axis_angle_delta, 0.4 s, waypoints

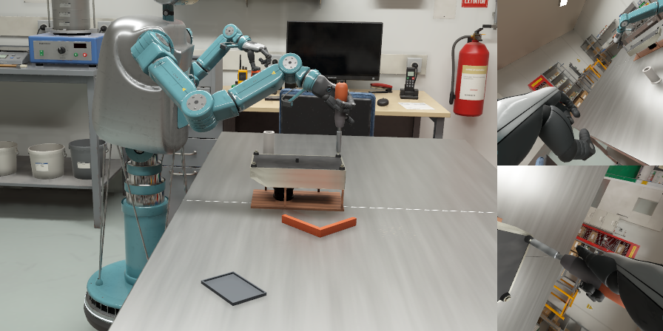R 677 -477 1002, 40 -81 -43, 86 49 -11, 0, tips 65 97 79, 21 31 72, 6 30 68. L 401 420 1012, 35 -24 -91, -74 52 -42, 15, tips 17 -25 106, 17 -68 108, 7 -44 74. Base. Camera 518 -2195 1323, -6 96 -26, 100 7 2

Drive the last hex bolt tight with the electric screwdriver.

right position: 0.1 0.2 0.0; rotation: -0.05 0.96 0.27 0.3; thumb: -0.1 0.0 0.0; index: 0.1 0.1 -0.7; middle: 0.0 0.5 -1.0
left position: 0.0 0.0 0.0; gripper: 1.6; thumb: 0.0 0.0 0.0; index: 0.0 0.1 0.0; middle: 0.0 0.0 -0.1
base: 0.0 0.0 0.0
